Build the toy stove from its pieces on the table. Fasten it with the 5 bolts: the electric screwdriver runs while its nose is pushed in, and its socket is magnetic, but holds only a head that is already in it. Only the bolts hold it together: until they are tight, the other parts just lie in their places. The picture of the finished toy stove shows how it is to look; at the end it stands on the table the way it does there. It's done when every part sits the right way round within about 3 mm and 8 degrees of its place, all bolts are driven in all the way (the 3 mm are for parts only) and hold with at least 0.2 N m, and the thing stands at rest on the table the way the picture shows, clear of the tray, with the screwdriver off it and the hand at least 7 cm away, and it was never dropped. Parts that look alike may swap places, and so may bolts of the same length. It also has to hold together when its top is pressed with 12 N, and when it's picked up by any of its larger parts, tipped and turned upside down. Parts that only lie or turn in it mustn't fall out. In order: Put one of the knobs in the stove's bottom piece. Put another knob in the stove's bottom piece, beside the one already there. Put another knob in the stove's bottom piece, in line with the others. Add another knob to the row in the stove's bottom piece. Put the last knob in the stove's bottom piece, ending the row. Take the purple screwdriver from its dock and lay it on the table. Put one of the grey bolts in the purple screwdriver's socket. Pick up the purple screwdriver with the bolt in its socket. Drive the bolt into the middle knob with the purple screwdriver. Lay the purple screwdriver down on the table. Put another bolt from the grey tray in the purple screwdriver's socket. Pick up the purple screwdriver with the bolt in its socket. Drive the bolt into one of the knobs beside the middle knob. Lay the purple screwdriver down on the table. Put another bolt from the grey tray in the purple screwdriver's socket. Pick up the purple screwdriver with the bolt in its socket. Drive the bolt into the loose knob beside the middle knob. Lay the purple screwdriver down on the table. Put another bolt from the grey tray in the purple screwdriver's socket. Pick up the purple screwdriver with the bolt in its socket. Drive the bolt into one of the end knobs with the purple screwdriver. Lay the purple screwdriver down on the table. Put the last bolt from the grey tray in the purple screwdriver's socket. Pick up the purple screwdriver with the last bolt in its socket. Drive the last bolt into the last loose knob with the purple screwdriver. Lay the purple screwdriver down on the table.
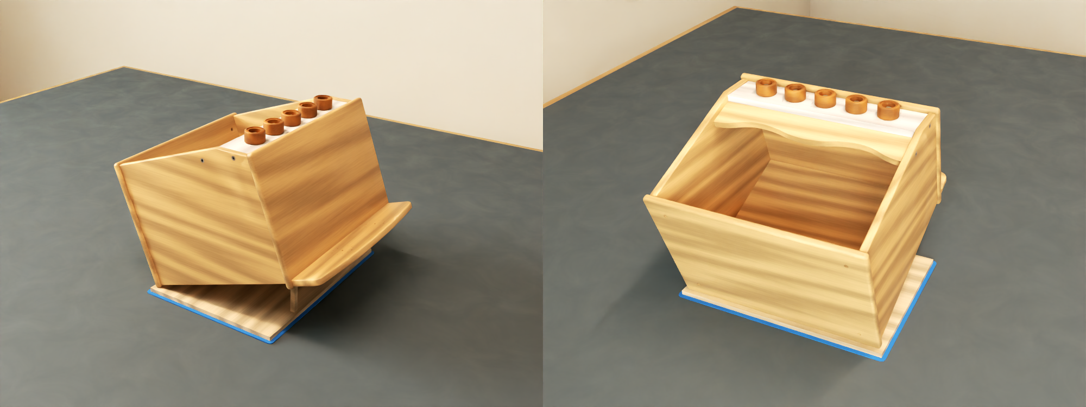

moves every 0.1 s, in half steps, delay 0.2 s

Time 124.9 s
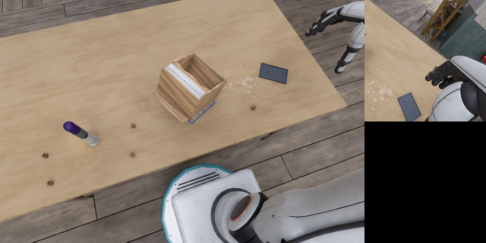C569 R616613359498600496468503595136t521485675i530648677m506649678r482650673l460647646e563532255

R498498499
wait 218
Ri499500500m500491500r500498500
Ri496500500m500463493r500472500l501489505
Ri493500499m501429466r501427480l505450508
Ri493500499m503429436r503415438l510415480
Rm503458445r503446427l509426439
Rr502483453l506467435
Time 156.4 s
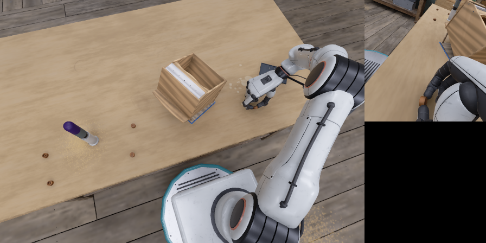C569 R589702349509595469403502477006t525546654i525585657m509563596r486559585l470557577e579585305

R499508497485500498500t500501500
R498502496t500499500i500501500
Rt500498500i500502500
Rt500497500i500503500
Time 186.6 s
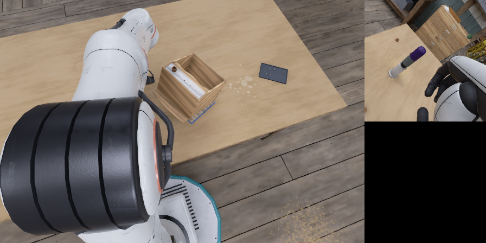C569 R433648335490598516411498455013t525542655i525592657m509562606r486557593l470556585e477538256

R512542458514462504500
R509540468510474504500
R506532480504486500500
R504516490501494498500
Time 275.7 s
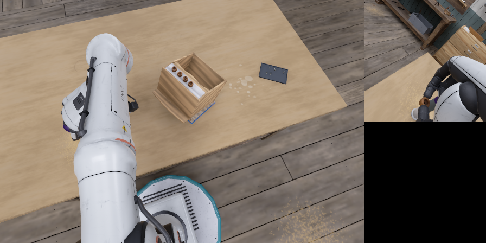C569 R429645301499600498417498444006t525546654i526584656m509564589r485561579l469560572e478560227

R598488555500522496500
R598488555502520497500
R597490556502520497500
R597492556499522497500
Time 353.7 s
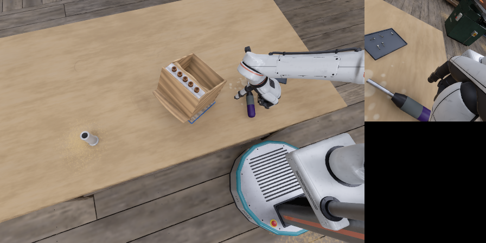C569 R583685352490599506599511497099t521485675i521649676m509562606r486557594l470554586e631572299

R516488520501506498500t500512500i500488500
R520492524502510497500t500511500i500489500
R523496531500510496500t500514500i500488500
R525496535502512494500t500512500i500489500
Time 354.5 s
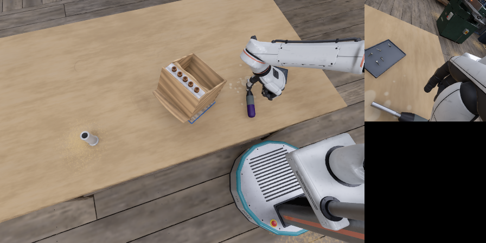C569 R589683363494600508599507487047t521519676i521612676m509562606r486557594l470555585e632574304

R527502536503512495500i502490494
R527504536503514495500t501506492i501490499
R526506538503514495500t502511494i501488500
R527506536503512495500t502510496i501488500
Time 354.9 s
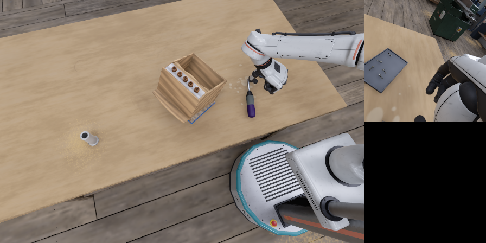C569 R594683370498600510598504479030t522529662i523599657m509562606r486557594l470555585e631576309

R526506533503512495500t502508499i501495500
R525508535503512495500t501505500i501495500
R524510534503512495500t500508500
R525512535503512495500t500509500
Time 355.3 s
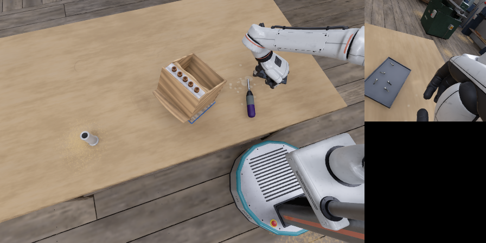C569 R600685380504599512595500468012t524540655i525584657m509562605r486557594l470555585e630580315

R526514533503510495500t500500499i500497499
R525518532503510495500t501504497i501493496m500500497r500500497l500501497
R521518530502508497500t501508495i502489494m500499495r500500496l501500496
R517520525502506497500t501510496i502490495r500500496l501501496
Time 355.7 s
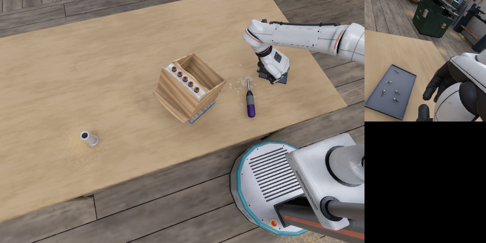C569 R605688388509599512591497460002t524548655i526581657m509562605r486557594l470555585e629585321

R514522518502506497500i500496498m500500495r500500496l501501496
R510522511t499498503i498509504m500500503r500500503l500500503
R507520507m500500503r500500503l500498504
R505514503
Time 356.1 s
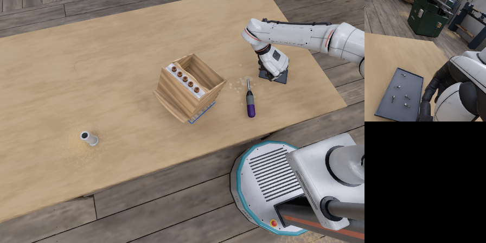C569 R608693393513598513589494454000t525555651i528572652m509561600r486557589l470557580e628590327

Rt500499501m500501503r500500502l500500502
hold
R501498498
hold
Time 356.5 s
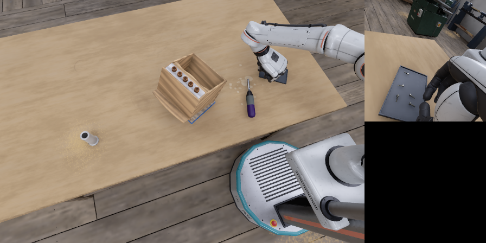C569 R609696394513598513589494454000t525553654i526581656m509561603r486557592l470555584e627592328

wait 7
R503500499
R506510506
R510522514
R510526514
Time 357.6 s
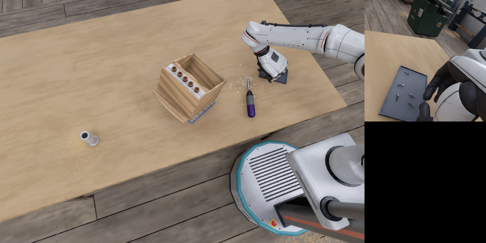C569 R609696394513598513589495454000t525552654i526582656m509562605r486557594l470555585e627592328

R507522507
R505516503
R504510500
R503506499
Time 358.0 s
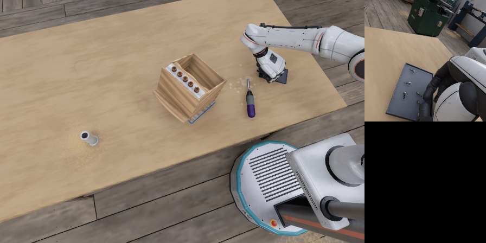C569 R611702397513598513589494454000t525552654i526582656m509562605r486557594l470555585e627595331

R501506498
hold
R503504499
Rt499499501
hold
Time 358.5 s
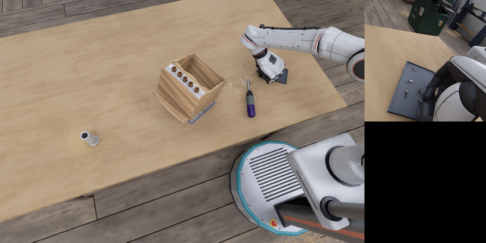C569 R611703397513598513589495454000t525553654i526582656m509562605r486557594l470555585e627596331

Rt499498502
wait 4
Rt500497502
hold
R502502497
R502500494
R500502496
R502506497
hold
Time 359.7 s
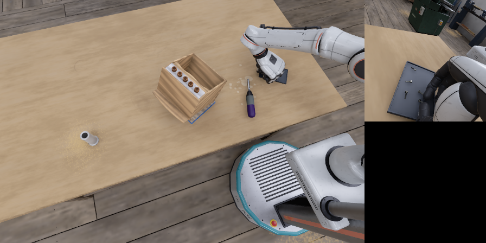C569 R611703397512598514589495454000t525552655i526582656m509562605r486557594l470555585e627595331

Rt499504500i500496500
hold
Rt499504500i500495500
R502504497t499503500i500495500
Rt499503500
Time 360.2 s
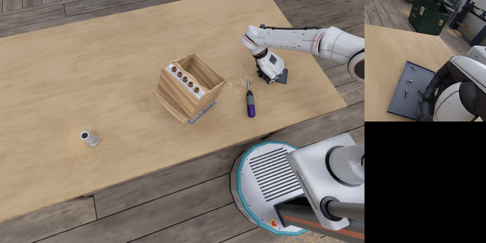C569 R611703397512598514589495454000t525556654i526579657m509562605r486557594l470555585e627595331

Rt499499500i500499499
R503504499496500502500t500502499i501496498m500500499r500500499l501500498
R504502500486500508500t500505498i501494497m500499495r500500496l501500496
R504502500479500511500t501506498i502492497
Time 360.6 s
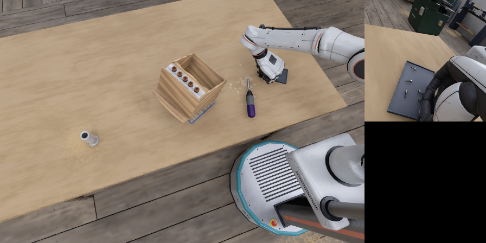C569 R611704397513598514589495454000t525558654i526576657m509562605r486557594l470555585e627596331

R503502502479500511500m500500495r500500496l501501496
R503500502486498508500i501494497m500500495r500500496l501501496
R504498500t501505498i500496498r500500496
R503494499497500501500t500502499i499498499m500500496r499501496l500501497
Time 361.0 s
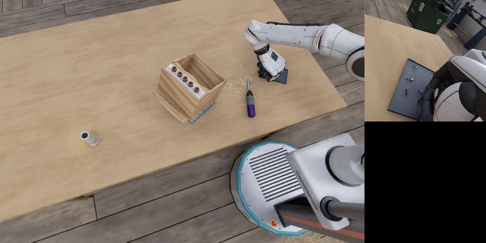C569 R611704397506600501589495455000t525558654i528574656m509561600r486557589l470556581e628598334

R501486498i500498499m500501497
R501480498m500501499r499502499
R501476498t501503499m500501501l500500501
R501480498m500500502r500501501
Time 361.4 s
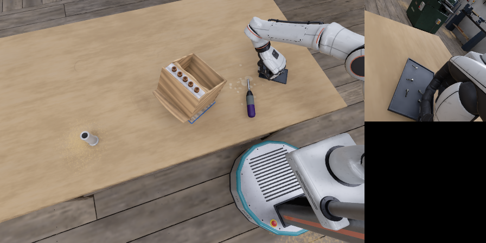C569 R611702398505600498589495455000t524558654i527574656m509562594r486557584l470557576e629598335

hold
hold
hold
Rt500503498
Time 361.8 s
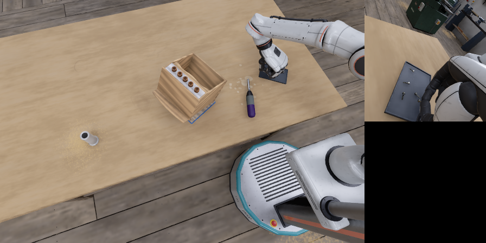C569 R611699397505600498589495455000t525558654i527574656m510562596r486558585l469557577e630596334

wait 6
Rr500500501
hold
hold
hold
hold
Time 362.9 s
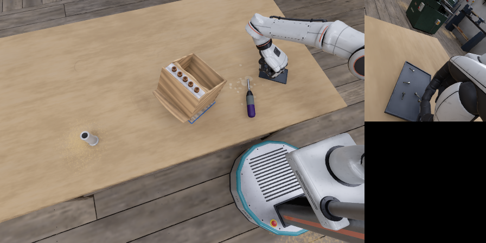C569 R611699397505600498589495455000t524558654i527574656m510562596r486558586l469557578e629597334

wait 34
R500494500499496502500
R497488501498488503500
R494486501494476506500
R492488502490464508500
R489492503489454510500
R489494503488446511500
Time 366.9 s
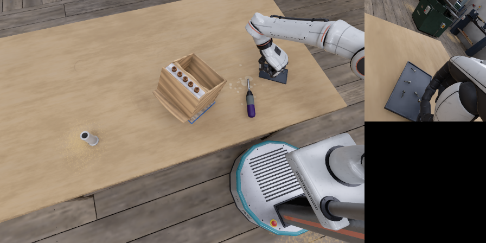C569 R610697398503600496593496464000t524558654i527574656m510562596r486558586l469557578e630595332

R486496503487442513500t500504498
R486496503485442512500
R486496503485442512500
R486496503487444513500
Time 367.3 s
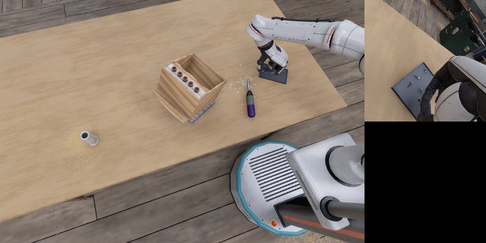C569 R607696398498599485600503503000t524558654i527574656m510562596r486558586l469557578e630590328

R485498502487444513500
R485498502487444513500
R485498502487442513500
R486498503487442513500
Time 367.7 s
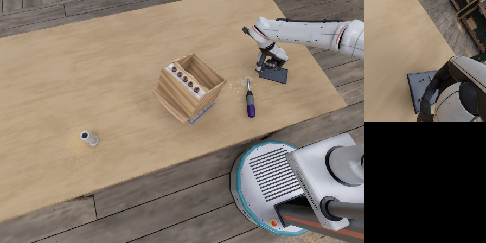C569 R604696398498597474591513539000t524558654i527574656m510562596r486558586l469557578e632585324

R485500502486442515500
R485500502488444516500
R485500502488444516500
R486500500486444515500
